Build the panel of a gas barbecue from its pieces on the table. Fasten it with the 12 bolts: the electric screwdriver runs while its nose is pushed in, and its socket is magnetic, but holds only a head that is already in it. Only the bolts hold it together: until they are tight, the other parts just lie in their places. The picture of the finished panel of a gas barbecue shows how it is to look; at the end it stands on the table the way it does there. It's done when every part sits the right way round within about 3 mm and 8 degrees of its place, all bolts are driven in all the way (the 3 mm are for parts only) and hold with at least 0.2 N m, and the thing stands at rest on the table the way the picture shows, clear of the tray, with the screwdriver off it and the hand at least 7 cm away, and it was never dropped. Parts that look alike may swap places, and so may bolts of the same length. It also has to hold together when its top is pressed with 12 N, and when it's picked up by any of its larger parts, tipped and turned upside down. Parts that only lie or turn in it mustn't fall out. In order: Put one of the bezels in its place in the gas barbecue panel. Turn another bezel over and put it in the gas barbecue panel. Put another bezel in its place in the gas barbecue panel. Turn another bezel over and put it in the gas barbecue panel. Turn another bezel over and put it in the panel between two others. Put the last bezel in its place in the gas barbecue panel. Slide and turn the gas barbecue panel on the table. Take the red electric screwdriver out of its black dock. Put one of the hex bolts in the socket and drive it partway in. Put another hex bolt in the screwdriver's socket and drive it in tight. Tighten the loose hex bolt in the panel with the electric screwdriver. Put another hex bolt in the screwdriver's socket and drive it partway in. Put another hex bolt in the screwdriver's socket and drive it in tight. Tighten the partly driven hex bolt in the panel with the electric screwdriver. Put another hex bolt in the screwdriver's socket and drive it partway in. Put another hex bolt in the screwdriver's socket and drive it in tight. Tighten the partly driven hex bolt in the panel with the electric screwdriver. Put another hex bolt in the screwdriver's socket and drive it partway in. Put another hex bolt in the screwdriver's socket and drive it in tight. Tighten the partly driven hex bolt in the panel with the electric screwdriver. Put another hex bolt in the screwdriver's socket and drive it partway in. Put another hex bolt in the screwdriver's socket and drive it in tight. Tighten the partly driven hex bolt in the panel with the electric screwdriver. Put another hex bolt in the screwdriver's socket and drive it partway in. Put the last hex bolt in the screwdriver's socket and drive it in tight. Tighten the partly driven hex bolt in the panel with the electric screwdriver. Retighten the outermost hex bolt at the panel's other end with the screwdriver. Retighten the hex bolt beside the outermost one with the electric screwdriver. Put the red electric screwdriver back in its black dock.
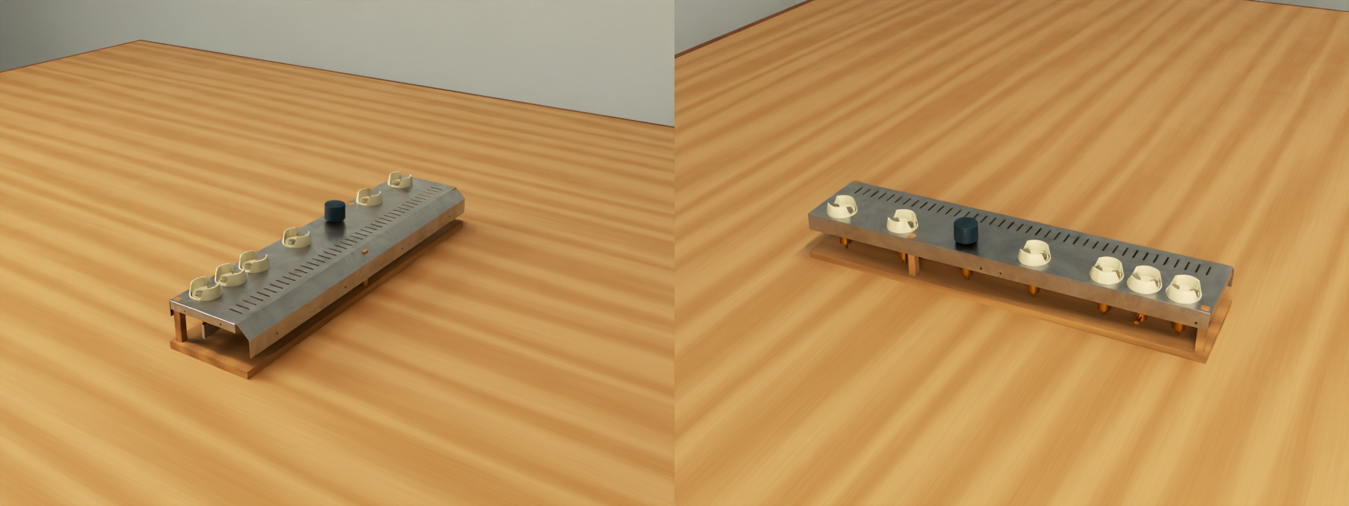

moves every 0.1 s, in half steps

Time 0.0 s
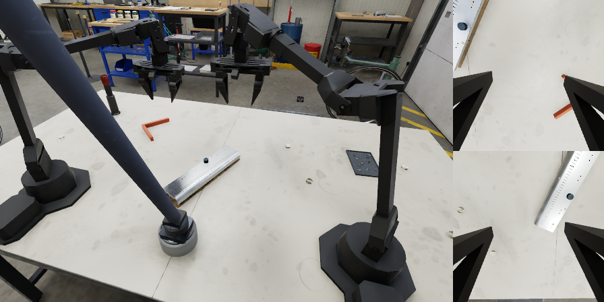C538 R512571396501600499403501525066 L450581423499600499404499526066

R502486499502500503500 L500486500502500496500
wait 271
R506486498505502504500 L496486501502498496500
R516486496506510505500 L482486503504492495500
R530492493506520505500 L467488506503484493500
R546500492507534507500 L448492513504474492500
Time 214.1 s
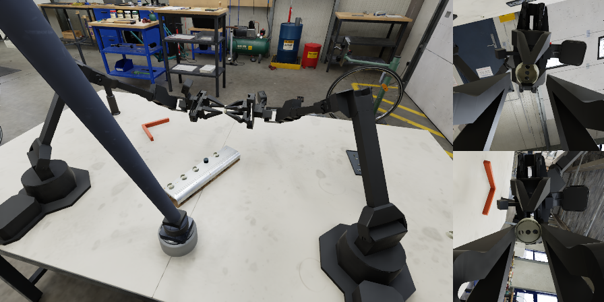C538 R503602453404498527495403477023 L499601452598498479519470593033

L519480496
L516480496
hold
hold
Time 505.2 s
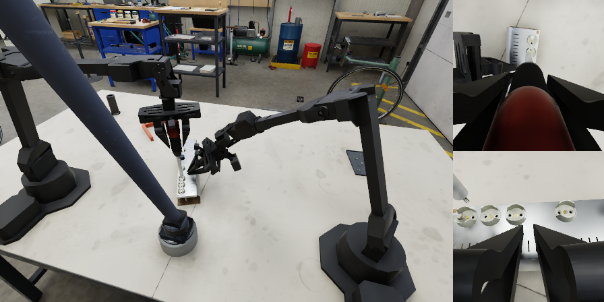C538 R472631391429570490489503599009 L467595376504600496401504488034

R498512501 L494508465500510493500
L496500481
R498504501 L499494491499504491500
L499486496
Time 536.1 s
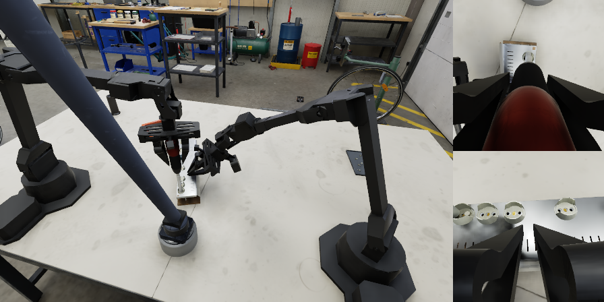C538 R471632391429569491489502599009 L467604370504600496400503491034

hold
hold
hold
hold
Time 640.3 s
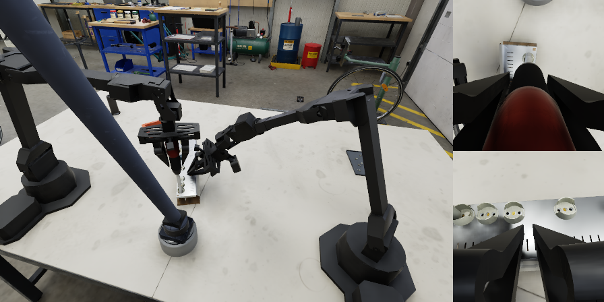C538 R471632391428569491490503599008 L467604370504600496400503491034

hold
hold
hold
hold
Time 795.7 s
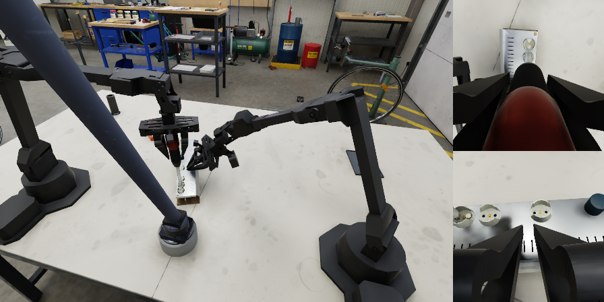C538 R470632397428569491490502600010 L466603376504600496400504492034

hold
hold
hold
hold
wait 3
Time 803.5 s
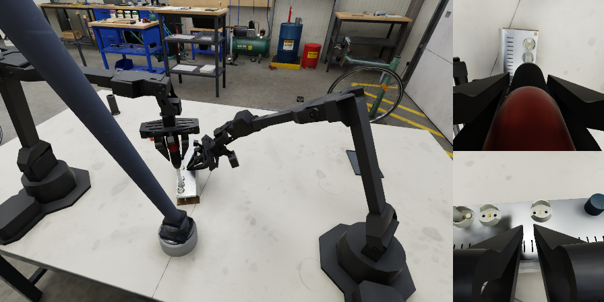C538 R470632397428569491490502600010 L466604376504600496401504491034

L506442498500500490500
L504438499
L503438498
L503440498
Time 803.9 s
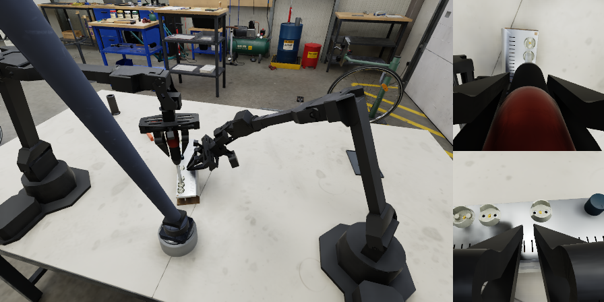C538 R470632397428569491490502600010 L466601376504600496401503491034

L503446498
hold
hold
hold
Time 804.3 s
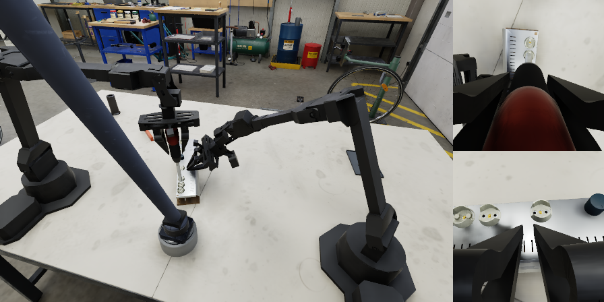C538 R470632397428569491490502600010 L466599376504600496401503491034

hold
hold
hold
hold
hold
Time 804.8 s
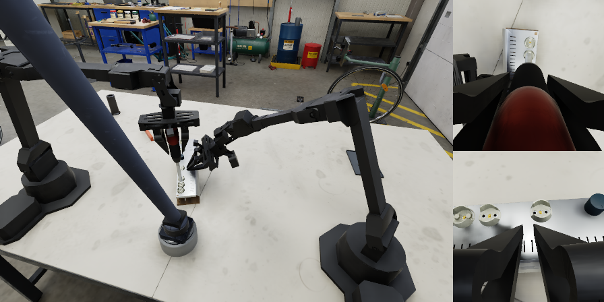C538 R470632397428569491490502600010 L466599376504600496401503491034

hold
hold
hold
hold
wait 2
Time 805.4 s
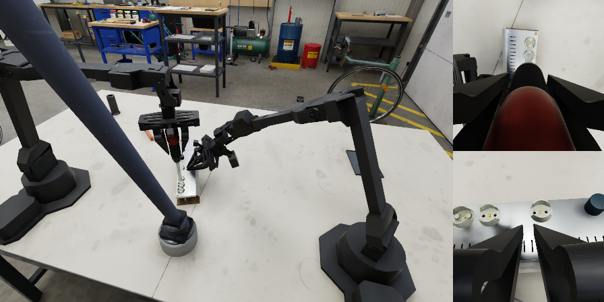C538 R470632397428569491490502600010 L466599376504600496401504491034

hold
hold
hold
hold
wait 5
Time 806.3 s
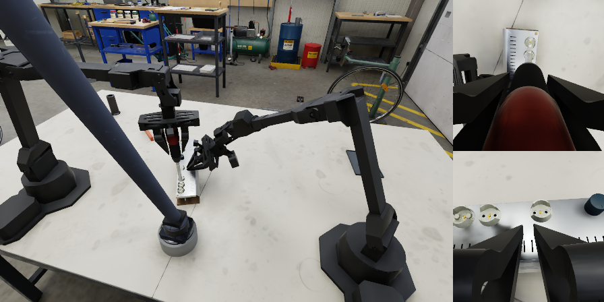C538 R470632397428569491490502600010 L466599376504600496401504491034

hold
L502464499
hold
hold
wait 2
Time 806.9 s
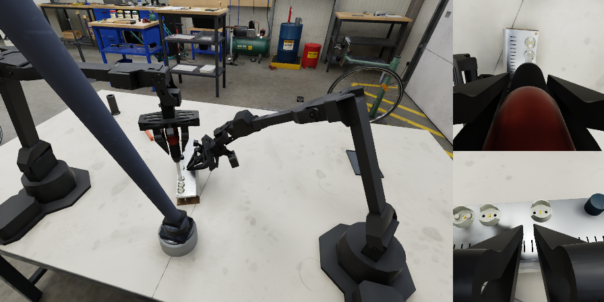C538 R470632397428569491490502600010 L467599376504600496401504491034

hold
hold
hold
hold
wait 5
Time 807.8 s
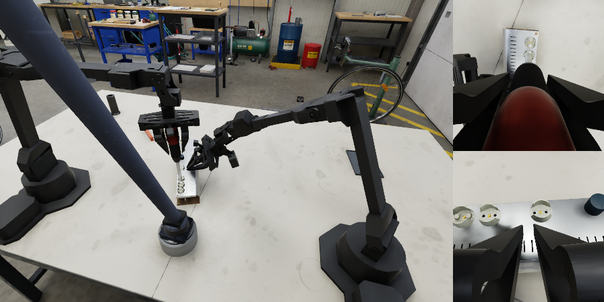C538 R470632397428569491490502600010 L467599376504600496401504491034

hold
hold
hold
hold
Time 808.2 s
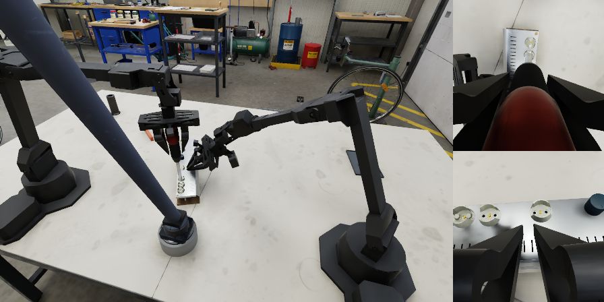C538 R470632397428569491490502600010 L467599376504600496401504491034

hold
hold
hold
hold
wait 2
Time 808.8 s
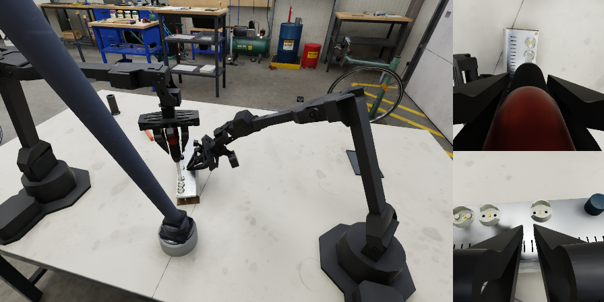C538 R470632397428569491490502600010 L467599376504600496401504491034

hold
hold
hold
hold
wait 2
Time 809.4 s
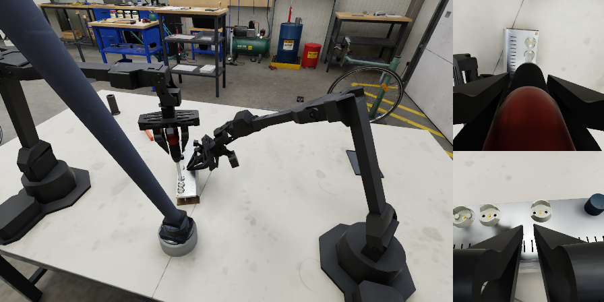C538 R470632397428569491490502600010 L467599376504600496401504491034

hold
hold
hold
hold
hold
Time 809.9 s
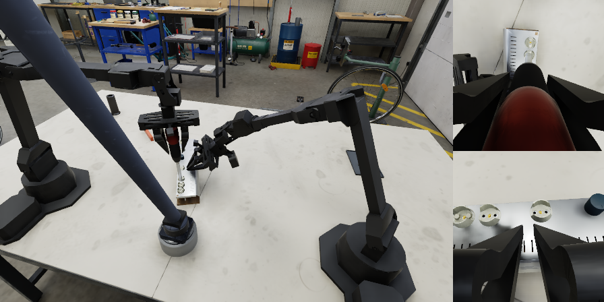C538 R470632397428569491490502600010 L467599376504600496401504491034

hold
hold
hold
hold
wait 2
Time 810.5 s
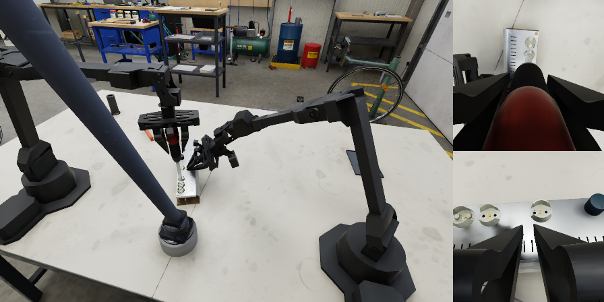C538 R470632397428569491490502600010 L467599376504600496401504491034

hold
hold
hold
hold
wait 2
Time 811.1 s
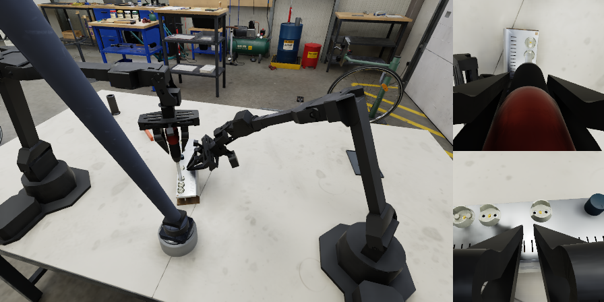C538 R470632397428569491490502600010 L467599376504600496401504491034

hold
hold
hold
hold
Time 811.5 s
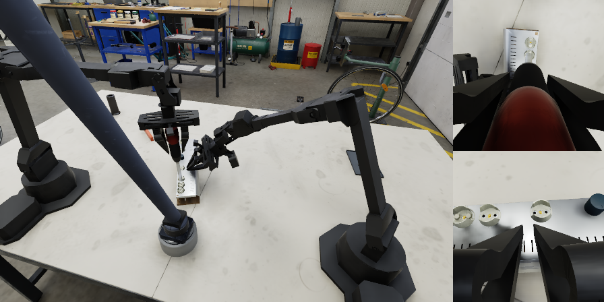C538 R470632397428569491490502600010 L467598376504600496401504491034

hold
hold
hold
hold
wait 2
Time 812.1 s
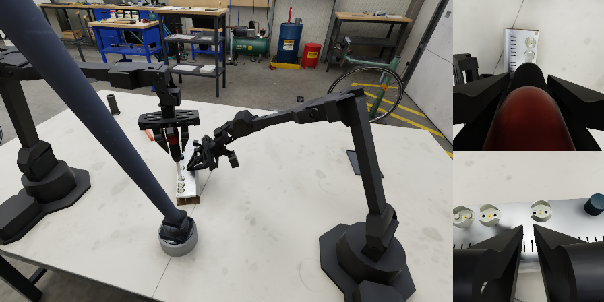C538 R470632397428569491490502600010 L467598376504600496401504491034

hold
hold
hold
hold
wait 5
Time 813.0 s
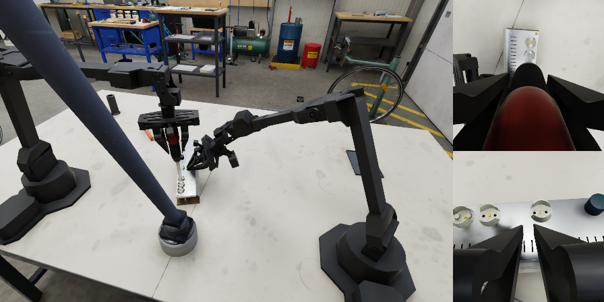C538 R470632397428569491490502600010 L467598376504600496401504491034

hold
hold
hold
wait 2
R507516493499498496500
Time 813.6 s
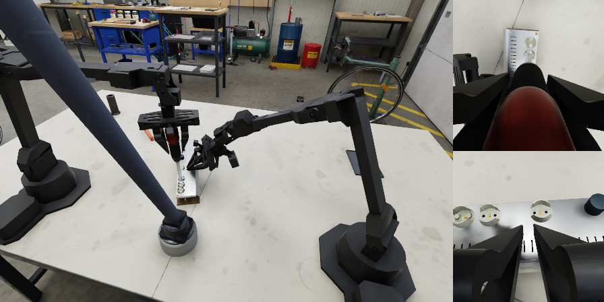C538 R470632397428569491490502600010 L467598376504600496401504491034

R497476500504500502500
R492450506507500507500
R493438507
R500432507
R514428505509500506500
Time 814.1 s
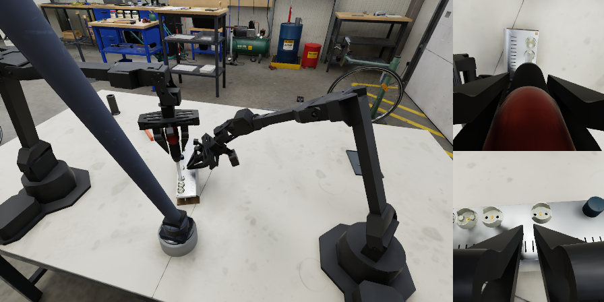C538 R470629397428569492490502599009 L467598376504600496401504491034

R532428507514498502505
R556430509519496499500
R577432511525494497497
R598432516529492496500
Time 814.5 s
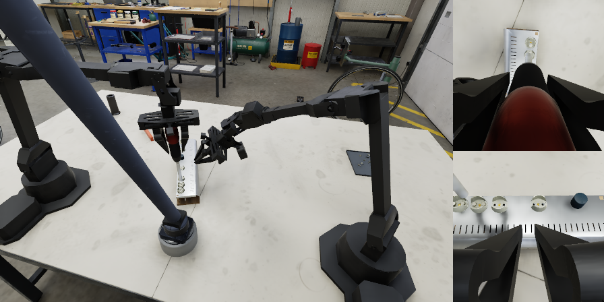C538 R477624398430571495488496599011 L467598376504600496401504491034

R615436516534490493500
R629440515535488490500
R635448514535488487500
R637454512534486485500
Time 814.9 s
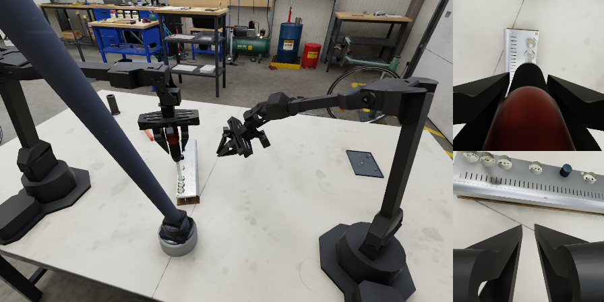C538 R499618400436577503480479596011 L467598376504600496401504491034

R637464510533486484500
R639474508532484482500
R641482507530484481500
R643486508528484480500
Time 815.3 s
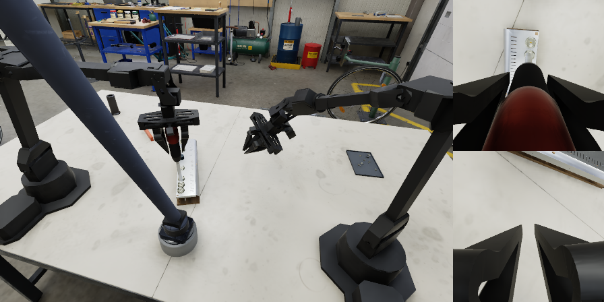C538 R521616401444582510468468589011 L467598376505600496401504491034

R643488508526486479500
R643488510524486478500
R640490510522484476500
R641492507520482476500
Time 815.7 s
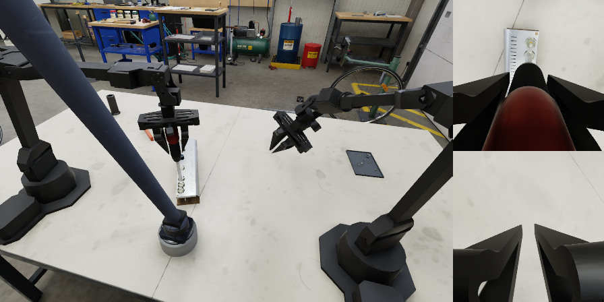C538 R543617402454588515455463581011 L467598376505600496401504491034

R642492506517482476500
R642492506517484476500
R643490508514484475500
R643486510514484475500
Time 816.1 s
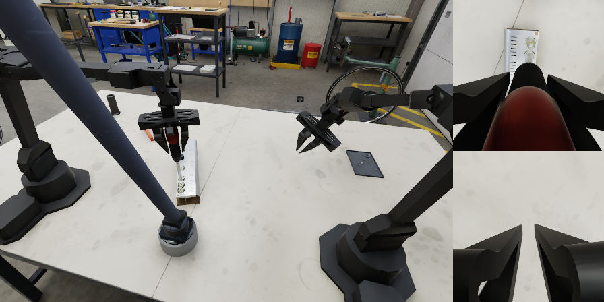C538 R563618403464592517444464574011 L467598376505600496401504491034

R643488513511482475500
R640492517510482476500
R640498520507482475500
R640506520502482476500
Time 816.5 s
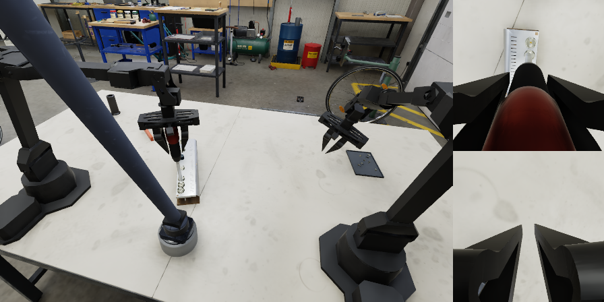C538 R585618404474595517432470566011 L467598376505600496401504491034

R643510518500482476500
R646512518500482476500
R645518517498482477500
R642524516496484478500
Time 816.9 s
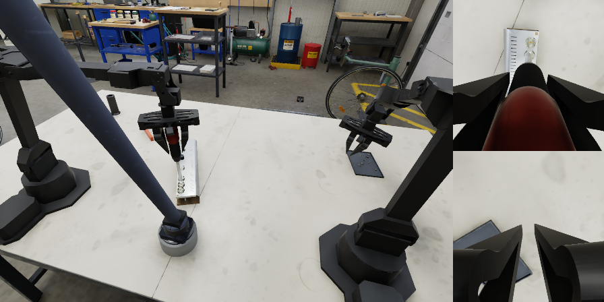C538 R608622406485598513421480559011 L467598376505600496401504491034

R638530517496484481500
R635534516494484482500
R626538518494484482500
R610542517496488484500
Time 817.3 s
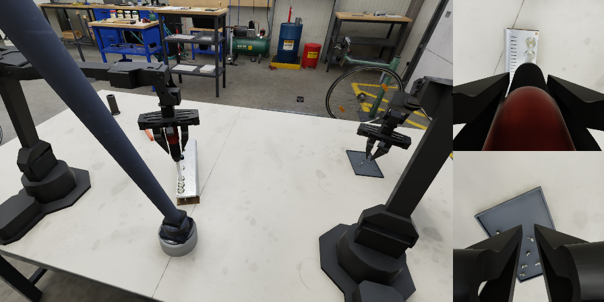C538 R630630407494600507414491551011 L467598376505600496401504491034

R589542515498490487500
R568538513499492488500
R549528509
R530520511
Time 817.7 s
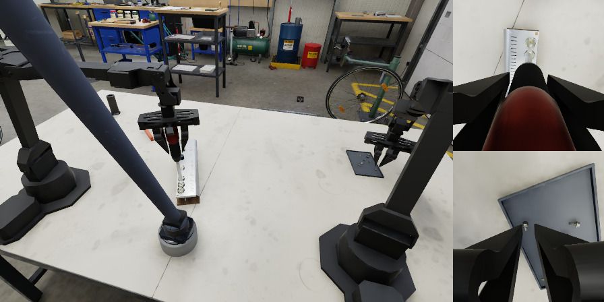C538 R640637407498600504412496547011 L467598376505600496401504491034

R517510510
hold
hold
hold
R507492507
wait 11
R506496505
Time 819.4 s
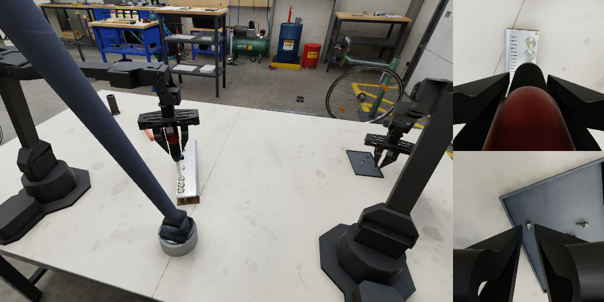C538 R641639407499600504412497547011 L467598376505600496401504491034

R502504503500498497500
R500512503499498498500
R498516501
R497514502
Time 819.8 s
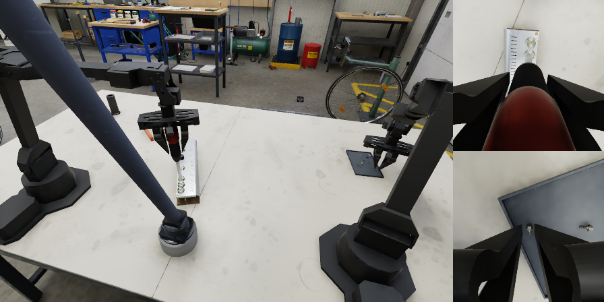C538 R641640407499600503412497547011 L467598376505600496401504491034

R498508504
hold
R500500503
hold
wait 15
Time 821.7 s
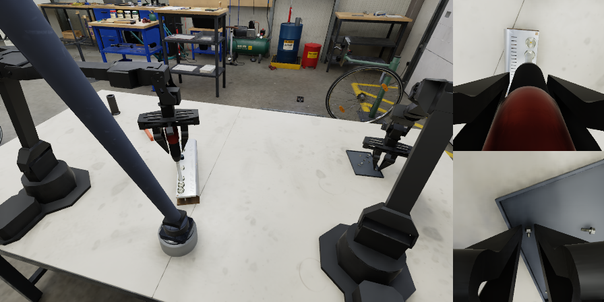C538 R641642407499600503411497546011 L467598376505600496401504491034

R500498503500500500497
hold
hold
R496498505500500500497
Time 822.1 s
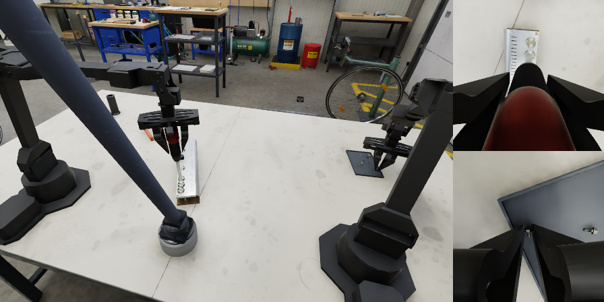C538 R641642407499600503412498547007 L467598376505600496401504491034

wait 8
R499490508502500499500
R504474512505500496500
R506466515508500497500
R504464516
R503462518509498496508
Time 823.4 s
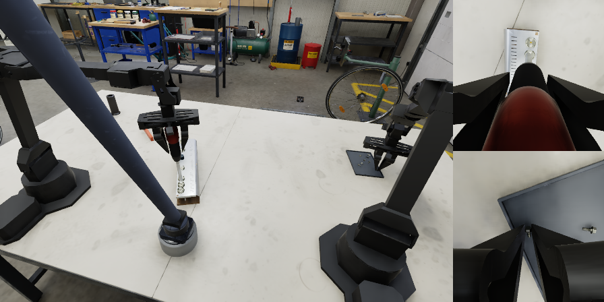C538 R641642407499600503412498547006 L467598376505600496401504491034

R500462520
R497468520506496495500
R492484520503496498500
R494492519
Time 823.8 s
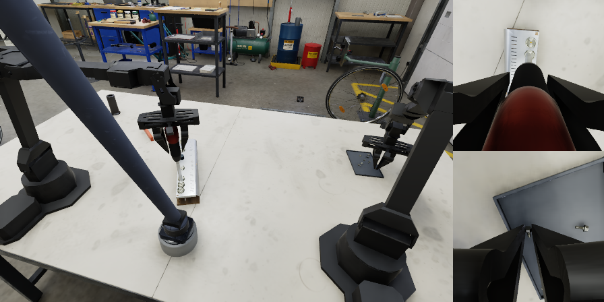C538 R640641408499600503411498545006 L467598376505600496401504491034

R496496518503498498500
R498502514
R499504508502500499500
R501504504
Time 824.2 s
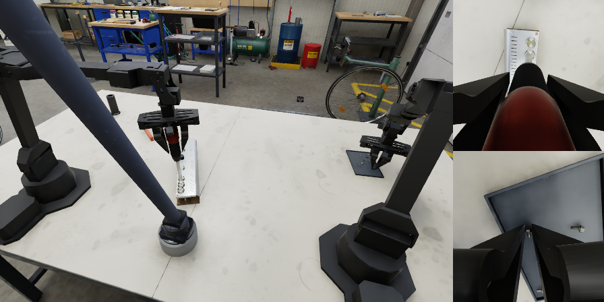C538 R639642409499600503411498545006 L467598376505600496401504491034

hold
hold
hold
hold
R498498501500500500514
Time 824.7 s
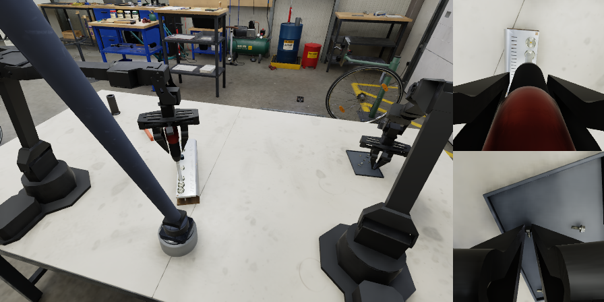C538 R639642409499600503411498545006 L467598376505600496401504491034

R498498501500500500505
hold
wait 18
R500496503
R505492511502502499500
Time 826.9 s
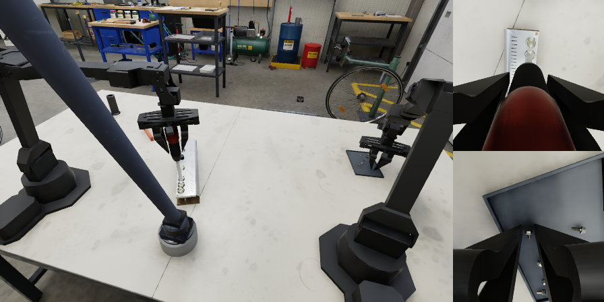C538 R639642409499600503411498545011 L467598376505600496401505491034

R511490522503504498500
R511486526
R511486526505504496500
hold
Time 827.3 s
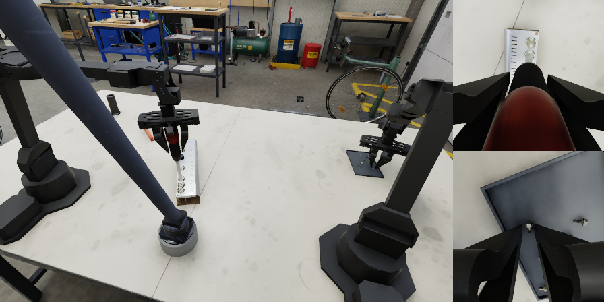C538 R640642411499600503412498547011 L467598376505600496401505491034

R506492515
R505494514
R505496511
R505496511
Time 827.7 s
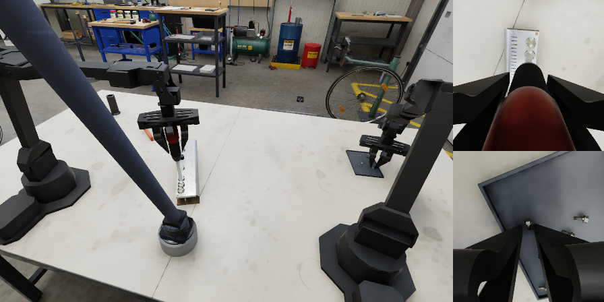C538 R640643411499600503412498547011 L467598376505600496401505491034

hold
hold
R504494509
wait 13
R504490509
R504486509503500498489
R504484509
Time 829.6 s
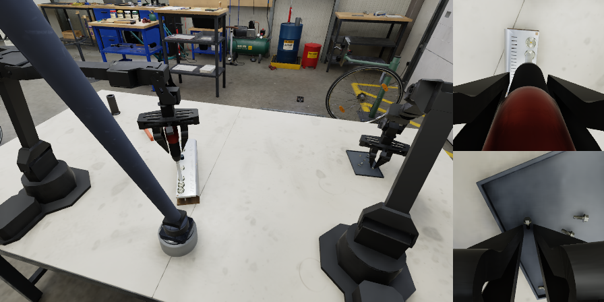C538 R640643412499600503412498547004 L467598376505600496401505491034

hold
hold
hold
hold
